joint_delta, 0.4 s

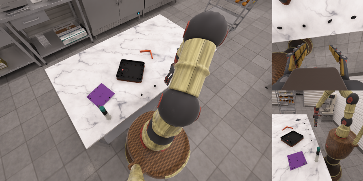R joints 60 7 45 95 -1 33 -54, 273 -429 168, -1 0 -100, -9 -100 0, 90. Torso joints 269. Base. Camera 25 146 983, 38 -30 -88, -62 -78 0

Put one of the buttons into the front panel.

R404537526488508446652442
